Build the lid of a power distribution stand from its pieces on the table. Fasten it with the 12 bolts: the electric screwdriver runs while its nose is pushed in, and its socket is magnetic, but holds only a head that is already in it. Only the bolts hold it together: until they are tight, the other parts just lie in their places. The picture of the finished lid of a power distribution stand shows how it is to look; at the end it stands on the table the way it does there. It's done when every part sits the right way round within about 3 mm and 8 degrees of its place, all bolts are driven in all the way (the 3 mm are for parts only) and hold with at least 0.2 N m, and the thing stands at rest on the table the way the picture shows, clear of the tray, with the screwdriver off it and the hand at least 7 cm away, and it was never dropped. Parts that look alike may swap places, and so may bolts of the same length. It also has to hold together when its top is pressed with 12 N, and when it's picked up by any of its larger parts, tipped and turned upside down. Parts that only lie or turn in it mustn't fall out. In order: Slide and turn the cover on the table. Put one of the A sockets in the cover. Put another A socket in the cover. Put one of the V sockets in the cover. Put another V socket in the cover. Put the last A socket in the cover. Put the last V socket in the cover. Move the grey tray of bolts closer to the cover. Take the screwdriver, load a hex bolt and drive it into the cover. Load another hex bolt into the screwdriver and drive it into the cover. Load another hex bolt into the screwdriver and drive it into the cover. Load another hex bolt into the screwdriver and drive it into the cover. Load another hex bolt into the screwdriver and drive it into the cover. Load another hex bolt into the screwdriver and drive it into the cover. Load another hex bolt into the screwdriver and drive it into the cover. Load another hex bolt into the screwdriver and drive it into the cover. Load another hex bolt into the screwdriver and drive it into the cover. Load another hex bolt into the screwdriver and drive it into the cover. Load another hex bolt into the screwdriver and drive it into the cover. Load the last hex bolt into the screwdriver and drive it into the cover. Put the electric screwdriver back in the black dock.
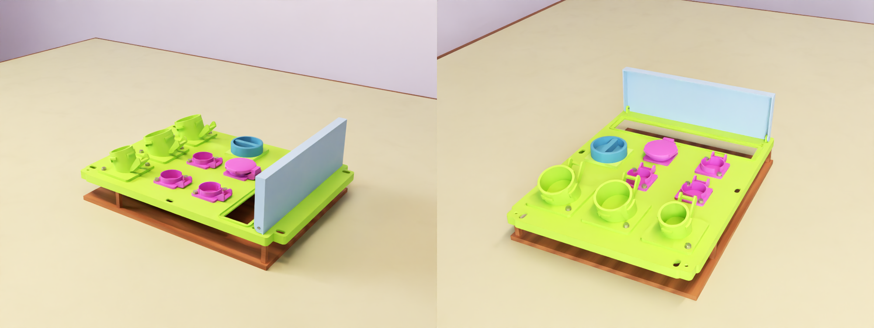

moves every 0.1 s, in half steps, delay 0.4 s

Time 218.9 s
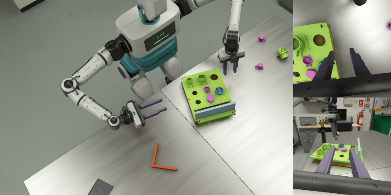C558 R471869466592511539537514408041e353846487 L563889521502600494598500521044e572808597

L583526538492498498500
L581536535486498497500
L579544532483498497500e513560559
L577548528485498496500
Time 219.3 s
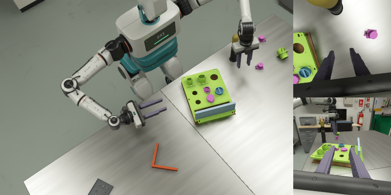C558 R471869466592511539537514408041e352846487 L583889531502600491598500522044e577816610

L562540521488498496500
L542524513489498498500
L522510507
L507504503
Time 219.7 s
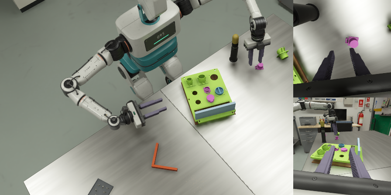C558 R471869466592511539537514408041e353846487 L600898538503598481597501523044e580826623

hold
L500500500
hold
hold
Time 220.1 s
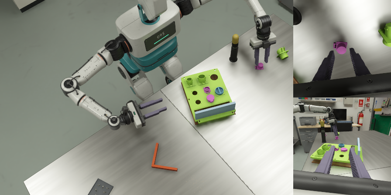C558 R471869466592511539537514408041e353846487 L608903541505597475597501524044e580832629

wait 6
L500502500
L499512496
L500524493500502500500
L502530492
L500526493
L499516496
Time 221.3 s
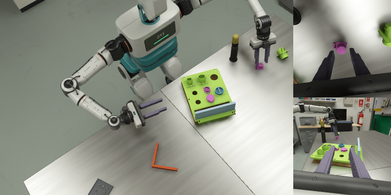C558 R471869466592511539537514408041e353846487 L608903541505597475597501524044e580832629

hold
hold
L500500500500500500472
hold
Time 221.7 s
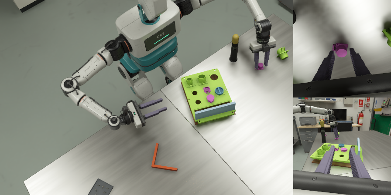C558 R471869466592511539537514408041e353846487 L608909539505597475597501523044e581833627

hold
hold
hold
hold
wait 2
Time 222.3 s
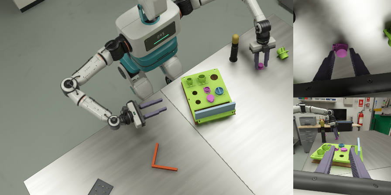C558 R471869466592511539537514408041e353846487 L608909539505597475597501523032e581833626

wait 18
R503500501500500500508 L500496500
R518496505507500503500 L496478498498498501500
R538492513513498506500 L491456494498496504500
R562486521518498509500 L476440482493484519500
R580482523524500515500 L458434466489472534500
R590478527527500515500e558480457 L441440451487462549500
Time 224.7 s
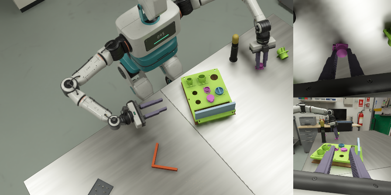C558 R472869466592511539537515408041e353846487 L608908539505597475597501523028e581833626

R590478527529498514500 L431446443488454561500
R593480527529498514500 L427452441491452566500
R593480527528500517500e575476464 L425452442495454568500
R591478528528500517500 L427446441498458569500e501506476
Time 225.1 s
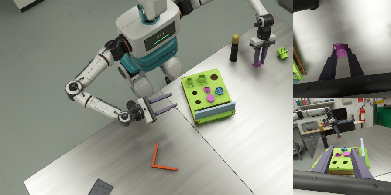C558 R487866471590513542536533413049e360844481 L601895534492595469591520537028e581831626

R590478527527500515500 L428444440502460571500
R590480527527500515500 L426440439506464573500
R590482527528500517500 L425446442510468575500
R589480529528500517500 L429446444512472576500
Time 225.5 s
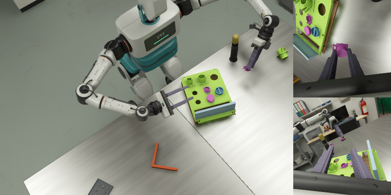C558 R504862476588513546533553422049e376839471 L587886522464583457557556560028e582831620

R587484529526502517500 L430444446515476577500
R570488523521502513500 L433444446518482577500
R550488514514500507500e552484502 L437446446518488577500e502520463
R525494505508500504500 L448456455516492564500
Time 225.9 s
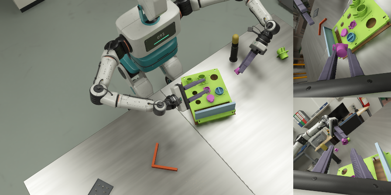C558 R525857482585514550526572436049e395834466 L570873509438558447502569572028e582833614

L463468470513496544500
L478482486507498524500
L492494496
hold
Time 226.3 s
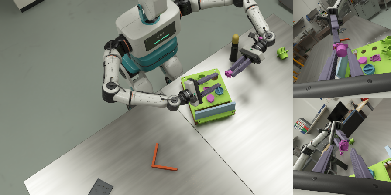C558 R541854488584514553518584449049e411831466 L554859496421520442453541578028e583837607

hold
R500500500
hold
hold
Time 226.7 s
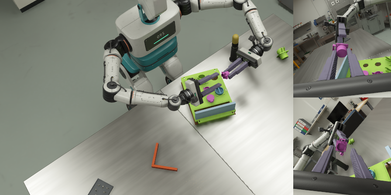C558 R541854488584514553517584449049e412830466 L550856493419510442447530579028e583839603

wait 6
R507500503
R521500513
R531502520500502500500
R533504521
R526504517
R513502508
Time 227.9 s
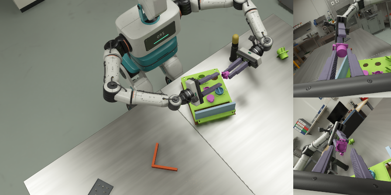C558 R542854488584514553517584449049e412830466 L550856493419510442447530579028e583839604

hold
R500498500
R500500500500500500474
hold
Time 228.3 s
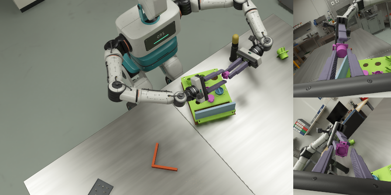C558 R548855492584515552517584449049e418831466 L550856493419510442447530579028e583839604

R500500500
hold
hold
hold
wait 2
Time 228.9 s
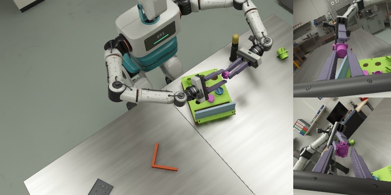C558 R548855492584514552517584449049e418831466 L550856493419510442447530579028e583839604

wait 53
L500500500500500500514
L500500500500500500513
hold
hold
hold
hold
R498502501499500503500 L503500501
R493510504497502514500 L515498512
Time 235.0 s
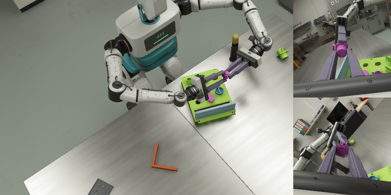C558 R548855492584514552517584449034e418831466 L550856493419510442447530579028e583839604

R484522508496506527500 L532496527499500498500
R470534513495510542500 L550498539496500491500
R461546514493514555500 L559508545492500481521
R457550514491518559500 L567522554487498463500
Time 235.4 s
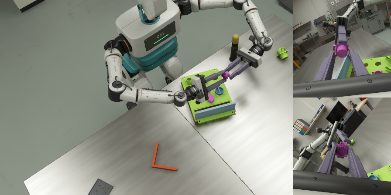C558 R548855492584517552515585449034e418830466 L550856493419510442447530579041e583839604

R455550511490522560500 L571536563483500442500
R451548509487526557500e536394596 L571542570482502433500
R451546509485528556500e538416597 L573544574481506431500e493486562
R449546510483530554500e546430597 L575546573483510432500
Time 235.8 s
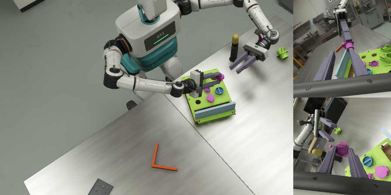C558 R541864495578546543482582446034e417812472 L562857502421516441450539577041e583839608

R451546509482534553500e552442600 L577544571485512431500
R451548509480536549500e558458601 L576546574488514431500
R451544509478536546500e561474599 L578544573490516432500
R450540507476538543500e561486594 L577542571492518431500
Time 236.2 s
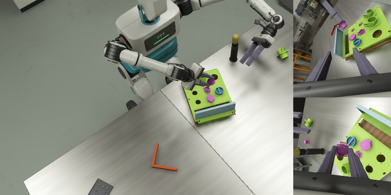C558 R530874497558578524440560447034e424789491 L578867517435544438480569570062e582837622

R451538506473538539500e559498585 L579540572495520431500
R461534507477530530500e551508565 L582540573498522432500
R473530506483522521500e541512543 L582540573502524431500
R486532504491512511500e529514512 L583536574505524432500
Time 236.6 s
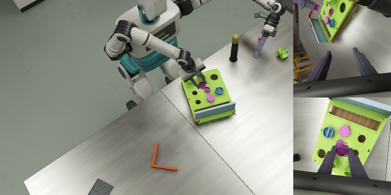C558 R520883499532595501414530458034e436780513 L593876532454564438520575563062e580837634

R495534503496504505500e519514489 L583534577506526433500
R499524503 L583534577510526436500
L579530572514524438500
L562524557513520451500
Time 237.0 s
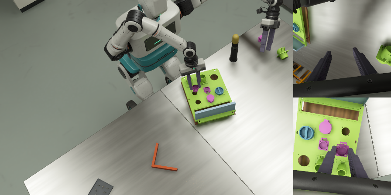C558 R511891500506598479402501478034e447781527 L614885550487581442570549552062e576840645

L543516539510514464500
L522510519507508481500
hold
hold
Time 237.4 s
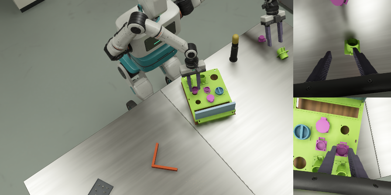C558 R511895501504597478402500479034e450783526 L632892566516584448592506538062e571846654

hold
hold
hold
hold
hold
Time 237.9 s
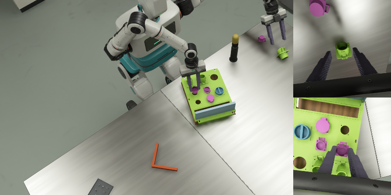C558 R511895501505597478402500479034e450783526 L636894569523584451594494533062e569848657

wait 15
R499504498
R499508498e499502488
R499510498
R500510500499500498500e499504488
R498510501
R498508501e501504487
R499506503
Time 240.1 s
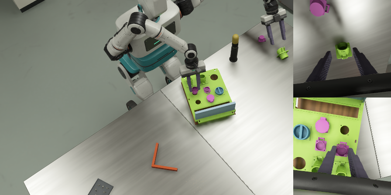C558 R511896501505597478402500479034e450783525 L636894569523584450594494533062e569848657

R498504508e499502491
R498502508503500501500
R499502503511500502500e493512457
R501504502518500505500e490520432
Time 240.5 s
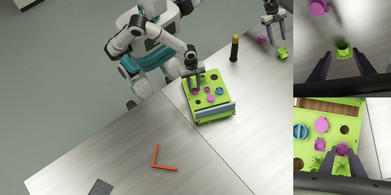C558 R511898501505597478402500479034e450784523 L636894569523584450594494534062e569848657

R500504500522500504500e487528422
R500506500522500504500e487532427
R500506500519500504500e490532439
R500508500514500503500
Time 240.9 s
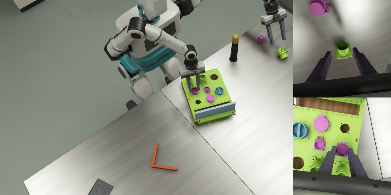C558 R511899501505598480402500479034e449785518 L636894569523584450594494533062e569848657

R500510500508500502500e497522466
R499510498506500501500
R499512498e498518479
R500512500503500501500
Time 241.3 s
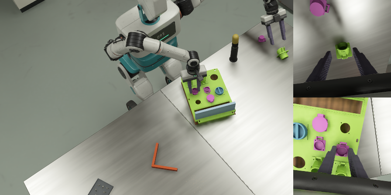C558 R511899501501600495402500479034e447791503 L636894569523584451594494533062e569848657

R500512500e500514486
R500510500
R500508500
Re500506493
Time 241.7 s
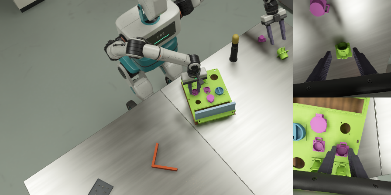C558 R511901500501600499402500479034e446795498 L636894569523584450594494533062e569848657

hold
hold
hold
hold
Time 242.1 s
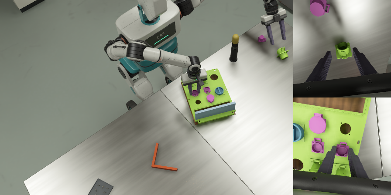C558 R511903500500600500402500479034e447797496 L636894569523584450594494534062e569848657

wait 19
R500502500503500501500
R500502500507500500500
hold
R500502500503500501500
hold
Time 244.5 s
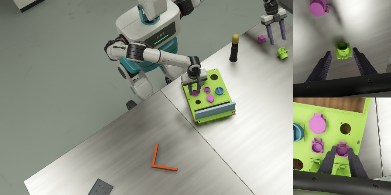C558 R511903500500600500402500479034e446797495 L636894569523584450594494533062e569848657

hold
hold
hold
hold
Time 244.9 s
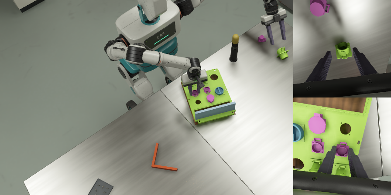C558 R511904500500600504402501479034e446799493 L636894569523584450594494533062e569848657

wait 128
R500502500500500500514
R500502500500500500509
hold
hold
R502494499 L503504498
R501476497 L506514491
R497458495 L509526484
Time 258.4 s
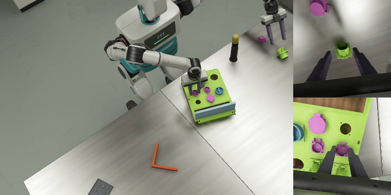C558 R511904500500600504402501479035e446799493 L636894569523584450594494533062e569848657

R486450490 L511534481
R473450482 L513538479497498499500
R449460464e437486475 L511536481
R429468448498500501500e418494461 L509536482
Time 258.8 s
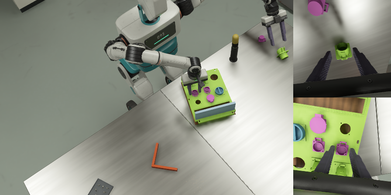C558 R511900500500600504402501479043e445798493 L637896568523584450594494533062e570847656

R419470441e406506457 L507530481
R417470440 L507524486500500500472
R417470440498500501500e403520464
R419470441 L502502499
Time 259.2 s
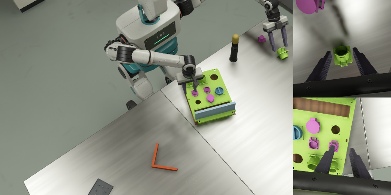C558 R502890494500600503402501479043e435794491 L639904564523583450594494534062e572846653

R419472444e410532473
R420470445
R418470442498500501500
R424472445e427530496
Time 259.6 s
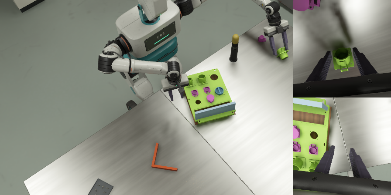C558 R484884481501600502402501479043e414796482 L640908561523583450594495534062e574845650

R440478461e447534492
R461486473
R482492488
R495498496
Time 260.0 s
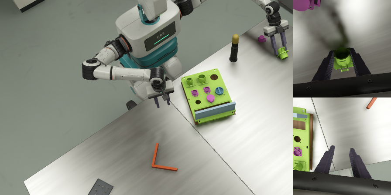C558 R466877469501600502402502479043e394802479 L640908561523583450594494534045e573845650

hold
hold
hold
hold
